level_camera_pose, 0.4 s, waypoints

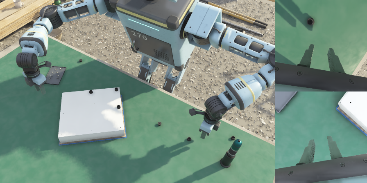R -502 952 825, 0 100 0, 83 0 -55, 32. L 320 1005 602, 0 100 0, 55 0 84, 36. Base. Camera 1819, 0 76 65, 100 0 0
R375738456500600500583500445032 L580751401500600500555500584036 B500500500

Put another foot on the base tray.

R375738456499600500583500445032 B533460500
